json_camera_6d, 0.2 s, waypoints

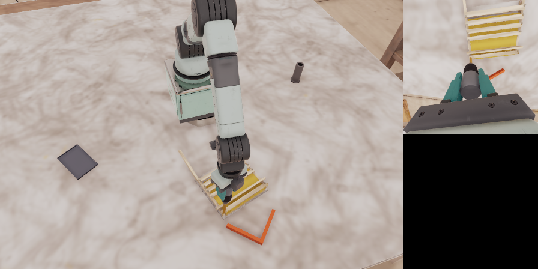R 77 171 906, 0 62 78, 79 -48 38, 36. Camera 1010, 0 -62 -78
{"arm": {"position": [0.077, 0.171, 0.906], "rotation": [-0.613, -0.617, 0.493, 0.790, -0.482, 0.379], "gripper": 0.036}}

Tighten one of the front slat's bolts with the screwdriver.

{"arm": {"position": [0.077, 0.171, 0.905], "rotation": [-0.613, -0.616, 0.494, 0.790, -0.481, 0.381], "gripper": 0.000}}
